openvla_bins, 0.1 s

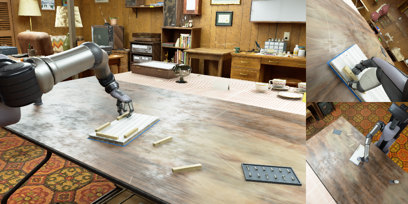R -126 54 1299, -1 96 28, 92 12 -38, 24, tips 12 21 105, 20 57 105, 5 58 105, -8 35 50. Base. Camera 438, 1 -96 -27

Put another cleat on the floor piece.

128 128 128 128 128 128 87 128 128 128 128 128 128 128 127 129 128 128 129 128 128 128
